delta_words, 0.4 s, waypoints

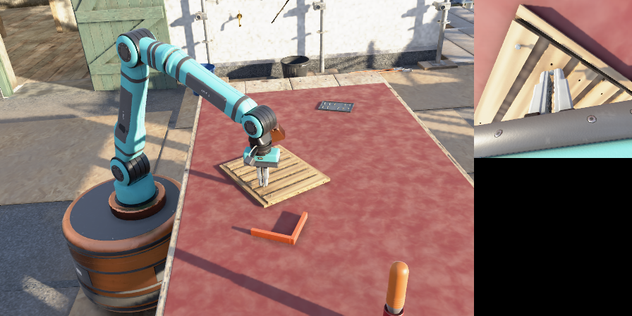R 23 787 1217, 1 100 5, -97 -1 25, 6. Base. Camera 832, -4 49 87, 100 8 0

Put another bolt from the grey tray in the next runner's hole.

R left 1 down 7 near 7 tipaway 0 close 5 B500500500
